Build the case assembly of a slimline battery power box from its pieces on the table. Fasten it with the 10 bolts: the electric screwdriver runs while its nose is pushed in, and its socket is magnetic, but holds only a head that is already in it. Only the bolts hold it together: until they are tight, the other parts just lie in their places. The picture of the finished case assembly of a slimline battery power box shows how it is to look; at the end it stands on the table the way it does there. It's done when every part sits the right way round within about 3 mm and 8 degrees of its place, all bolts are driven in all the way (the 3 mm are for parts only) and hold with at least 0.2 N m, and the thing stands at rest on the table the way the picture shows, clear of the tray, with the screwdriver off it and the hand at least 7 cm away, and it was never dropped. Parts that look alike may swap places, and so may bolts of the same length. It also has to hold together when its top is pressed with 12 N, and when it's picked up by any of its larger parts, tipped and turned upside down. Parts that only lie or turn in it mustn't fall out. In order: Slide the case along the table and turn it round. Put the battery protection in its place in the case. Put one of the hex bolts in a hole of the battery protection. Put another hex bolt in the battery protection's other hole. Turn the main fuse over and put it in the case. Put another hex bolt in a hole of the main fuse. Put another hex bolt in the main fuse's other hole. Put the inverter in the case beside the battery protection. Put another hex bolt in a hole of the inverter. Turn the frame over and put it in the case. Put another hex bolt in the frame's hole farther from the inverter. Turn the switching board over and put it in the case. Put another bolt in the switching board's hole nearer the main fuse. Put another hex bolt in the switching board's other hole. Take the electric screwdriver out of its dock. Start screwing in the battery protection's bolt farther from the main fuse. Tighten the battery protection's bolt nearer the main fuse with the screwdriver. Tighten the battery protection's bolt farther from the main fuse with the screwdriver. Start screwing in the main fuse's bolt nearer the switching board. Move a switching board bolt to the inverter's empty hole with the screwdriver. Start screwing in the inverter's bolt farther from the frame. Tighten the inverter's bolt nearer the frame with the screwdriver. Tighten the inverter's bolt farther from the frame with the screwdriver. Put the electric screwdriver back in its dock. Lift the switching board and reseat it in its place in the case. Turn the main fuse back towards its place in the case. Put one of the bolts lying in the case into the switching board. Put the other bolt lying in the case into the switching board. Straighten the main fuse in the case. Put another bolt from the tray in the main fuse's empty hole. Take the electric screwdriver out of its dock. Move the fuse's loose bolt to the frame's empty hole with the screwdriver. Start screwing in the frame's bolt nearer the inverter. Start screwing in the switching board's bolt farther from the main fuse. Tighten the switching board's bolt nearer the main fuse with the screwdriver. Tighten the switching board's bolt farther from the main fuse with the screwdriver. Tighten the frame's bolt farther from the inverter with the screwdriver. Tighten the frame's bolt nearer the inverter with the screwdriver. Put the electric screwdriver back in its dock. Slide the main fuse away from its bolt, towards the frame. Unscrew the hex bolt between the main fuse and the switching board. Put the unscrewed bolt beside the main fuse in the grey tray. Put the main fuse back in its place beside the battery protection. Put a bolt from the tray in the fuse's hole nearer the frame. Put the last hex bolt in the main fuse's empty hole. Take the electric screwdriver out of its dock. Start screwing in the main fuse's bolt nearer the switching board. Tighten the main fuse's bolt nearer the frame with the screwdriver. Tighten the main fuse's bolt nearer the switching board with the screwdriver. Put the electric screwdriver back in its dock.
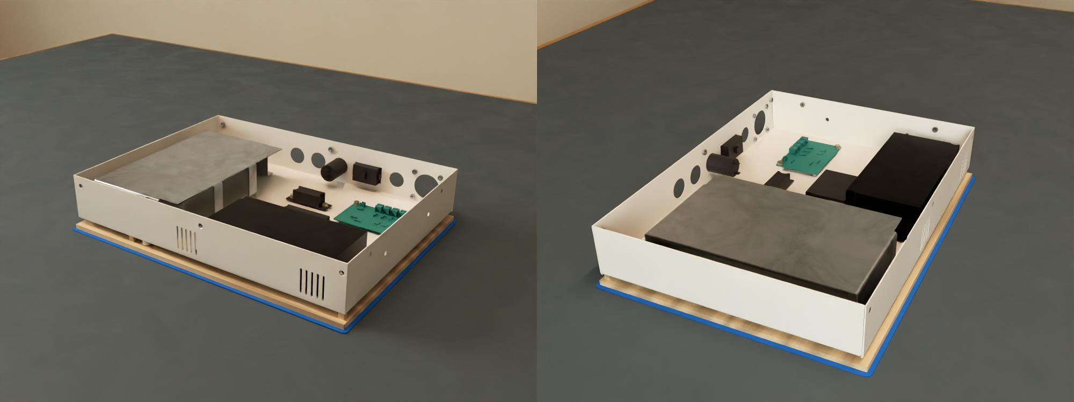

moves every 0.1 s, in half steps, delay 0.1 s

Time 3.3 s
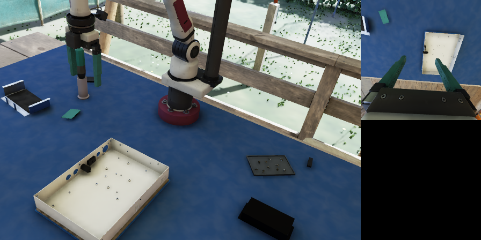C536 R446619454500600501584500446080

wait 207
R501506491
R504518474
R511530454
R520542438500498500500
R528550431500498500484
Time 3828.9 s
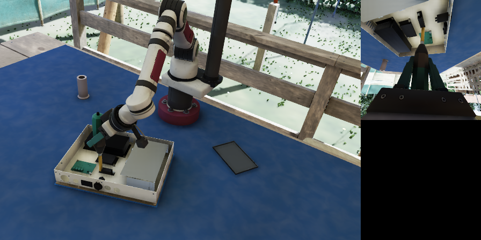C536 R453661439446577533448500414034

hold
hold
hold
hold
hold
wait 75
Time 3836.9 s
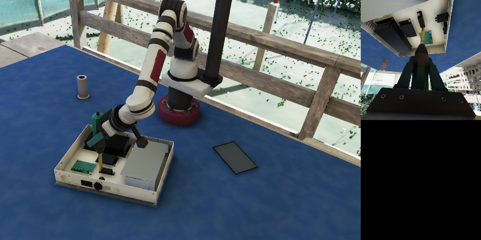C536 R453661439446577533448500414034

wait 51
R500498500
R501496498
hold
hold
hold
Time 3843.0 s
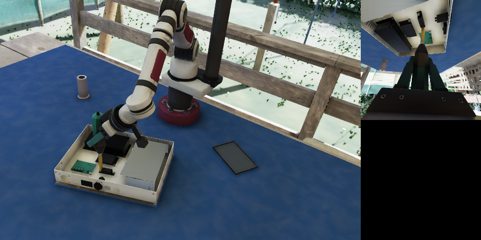C536 R453661439446577533448500414034

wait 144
R503496500
hold
hold
R502498501
hold
hold
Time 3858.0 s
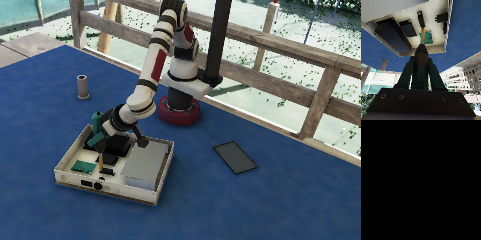C536 R454661439446577533448499414034

hold
hold
hold
hold
hold
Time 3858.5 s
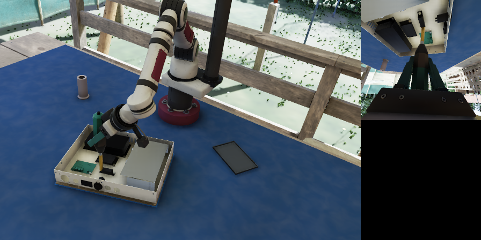C536 R454661439445577533448499414034

hold
hold
hold
hold
hold
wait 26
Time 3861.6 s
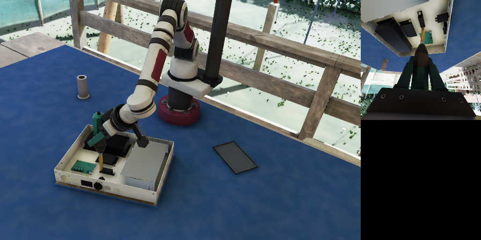C536 R454661439445577533448499414034

hold
hold
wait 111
R498498499
hold
R499498502
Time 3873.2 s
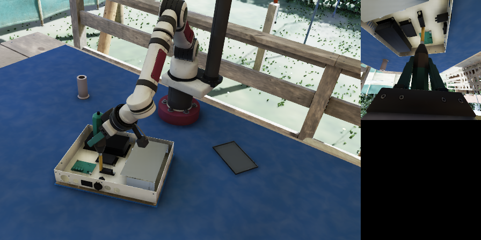C536 R453661439446577533448500414034

hold
hold
R500498500
hold
hold
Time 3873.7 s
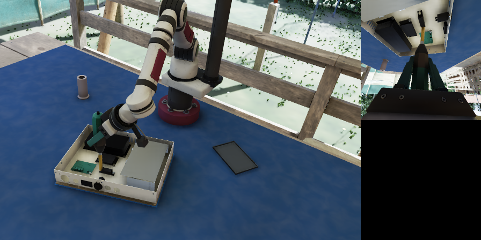C536 R453661439446577533448500414034

R498498499
hold
R500498500
hold
hold
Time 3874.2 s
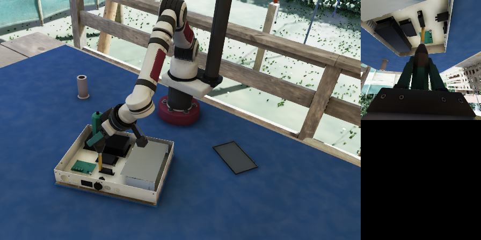C536 R453661439446577533448500415034

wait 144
R503498500
hold
R502498497
hold
R503498500
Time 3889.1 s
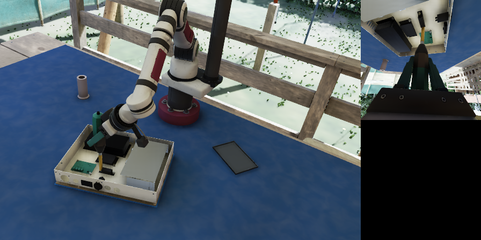C536 R453661439446577533448500415034

hold
hold
hold
hold
hold
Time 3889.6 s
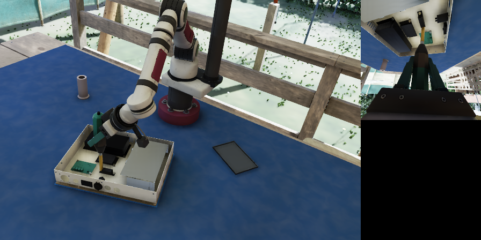C536 R454661439446577533448499414034

hold
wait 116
R498498499
hold
hold
R500500500
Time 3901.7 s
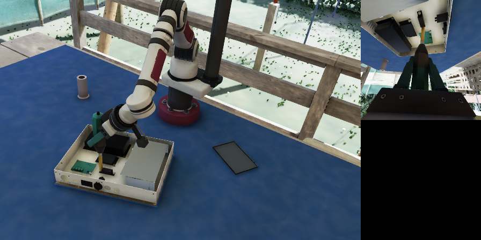C536 R453661439446577533448500415034

hold
R500498500
hold
hold
R500498500
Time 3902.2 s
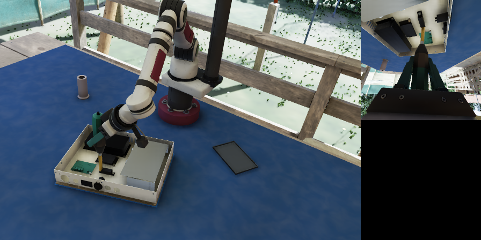C536 R453661439446577533448500414034

hold
hold
hold
hold
hold
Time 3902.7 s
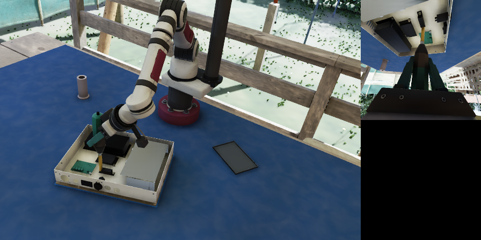C536 R453661439446577533448500414034

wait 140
R500498500
hold
hold
hold
hold
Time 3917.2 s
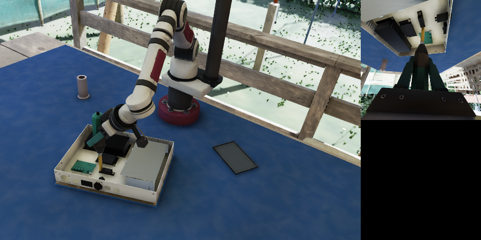C536 R453661439446577533448500414034

hold
hold
hold
hold
hold
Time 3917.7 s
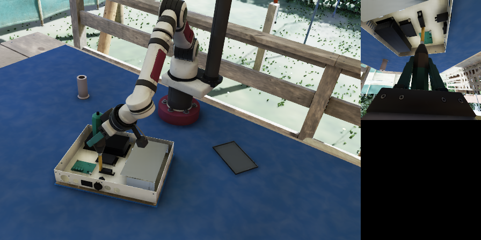C536 R453661439446577533448500414034

hold
hold
hold
hold
hold
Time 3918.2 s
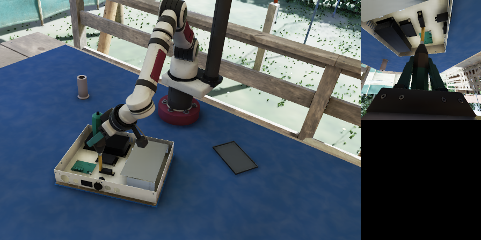C536 R453661439446577533448500414034

hold
hold
hold
hold
hold
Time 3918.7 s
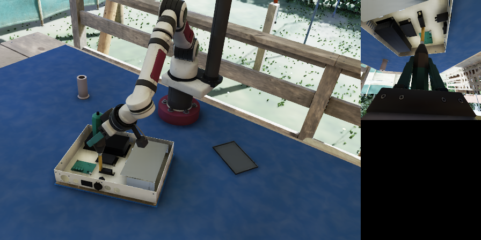C536 R453661439446577533448500414034

hold
hold
hold
hold
hold
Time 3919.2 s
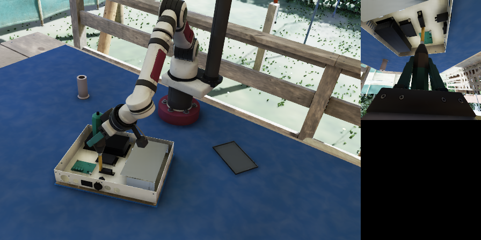C536 R453661439446577533448500414034

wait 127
R500500500
hold
R500500500
R500502500
hold
hold
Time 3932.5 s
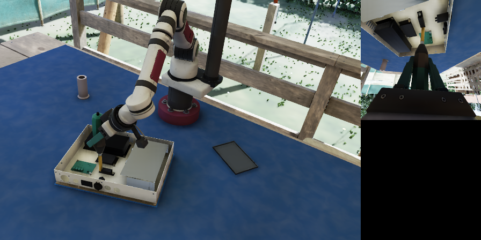C536 R453661439446577533448500414034

hold
hold
hold
hold
hold
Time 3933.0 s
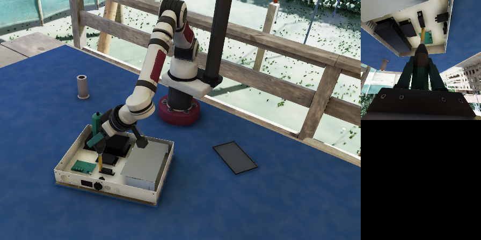C536 R453661439446577533448500414034

hold
R500504500
R500506500
R500508500
R500508500
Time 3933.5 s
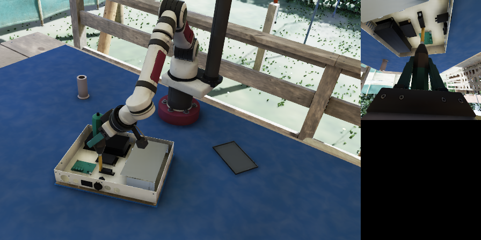C536 R453662439445577533448500415034

R500508500
hold
hold
R499506502
hold
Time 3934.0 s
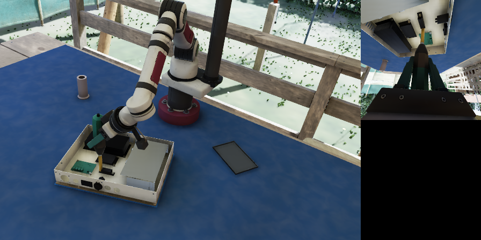C536 R453662439445577533448500414034

hold
R499502502
R499496502
R499494502
hold
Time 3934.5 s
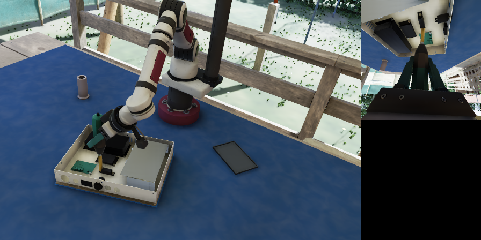C536 R453662439446577532448499414034

R500500500
hold
hold
hold
hold
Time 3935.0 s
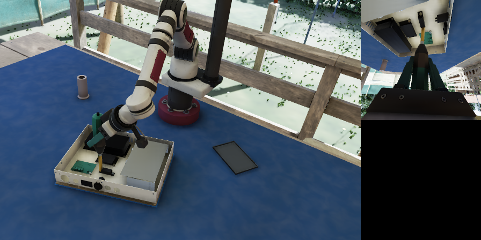C536 R453661439446577532448499415034

hold
hold
hold
hold
hold
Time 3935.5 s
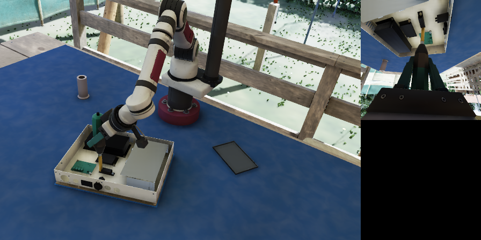C536 R453661439446577532448499414034

hold
hold
hold
hold
hold
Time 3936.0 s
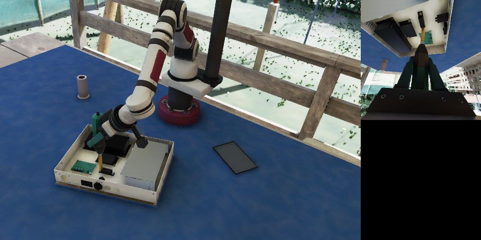C536 R453661439446577532448499414034

hold
hold
hold
hold
hold
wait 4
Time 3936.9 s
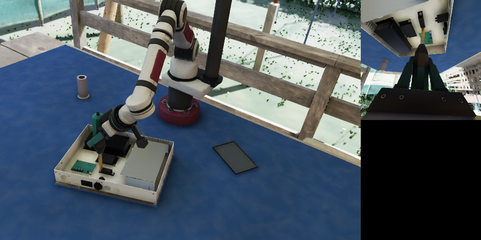C536 R453661439446577532448499414034

hold
hold
hold
hold
hold
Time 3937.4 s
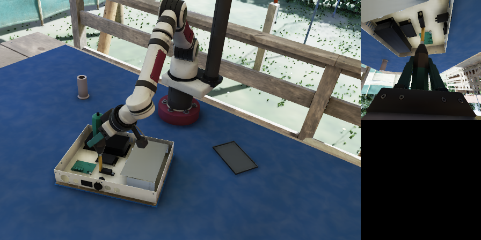C536 R453661439446577532448499414034

hold
hold
hold
hold
hold
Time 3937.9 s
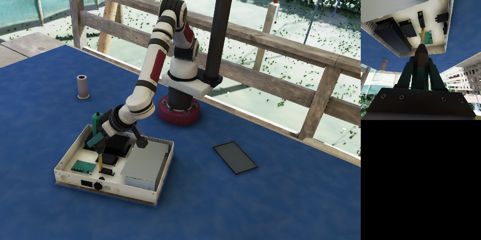C536 R453661439446577532448499414034

hold
hold
hold
hold
hold
hold
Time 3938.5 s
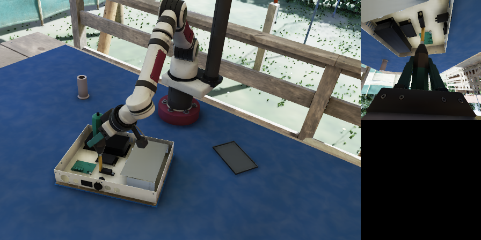C536 R453661439446577532448499414034

hold
hold
hold
hold
hold
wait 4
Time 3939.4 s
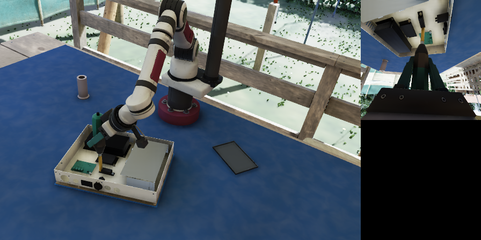C536 R453661439446577532448499414034

hold
hold
hold
hold
hold
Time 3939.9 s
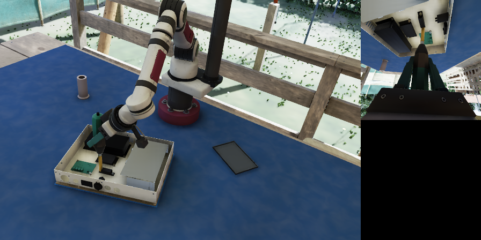C536 R453661439446577532448499414034

hold
hold
hold
hold
hold
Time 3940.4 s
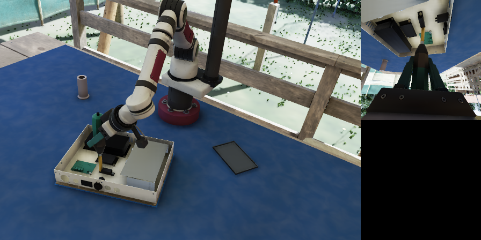C536 R453661439446577532448499414034

hold
hold
hold
hold
hold
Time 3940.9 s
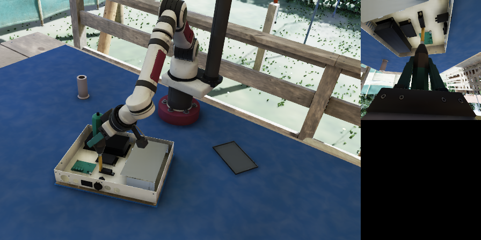C536 R453661439446577532448499414034

hold
hold
hold
hold
hold
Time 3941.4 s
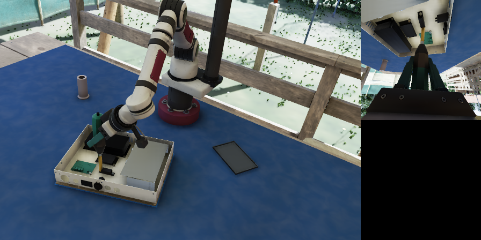C536 R453661439446577532448499414034

hold
hold
hold
hold
hold
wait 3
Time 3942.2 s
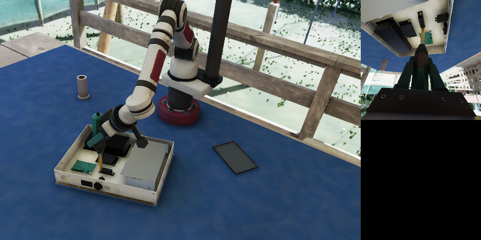C536 R453661439446577532448499414034

hold
hold
hold
hold
hold
hold
